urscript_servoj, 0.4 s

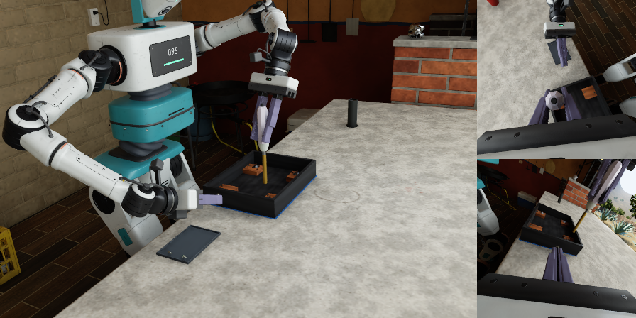R joints 53 74 -87 91 -17 52 -131, 425 -235 76, 19 90 -38, 96 -8 27, 2. L joints 109 4 -111 67 -45 63 129, 498 -108 220, -9 -42 -90, -98 21 0, 28. Torso joints 337. Base. Camera 1050 -1151 637, -48 80 -38, 87 49 -5
servoj([0.9174, 1.2964, -1.5125, 1.5855, -0.2921, 0.9105, -2.2912]) # right
rq_move(251) # right
servoj([1.8984, 0.0676, -1.9312, 1.1751, -0.7902, 1.0959, 2.2587]) # left
rq_move(198) # left
set_torso([0.337])
set_base([0.000, 0.000, 0.0000])

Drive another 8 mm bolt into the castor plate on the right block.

servoj([0.8121, 1.1918, -1.4884, 1.4889, -0.0542, 0.9966, -2.2682]) # right
rq_move(255) # right
servoj([1.9734, -0.0204, -1.9104, 1.1733, -0.7461, 1.0976, 2.3481]) # left
rq_move(255) # left
set_torso([0.339])
set_base([0.000, 0.000, -0.0002])
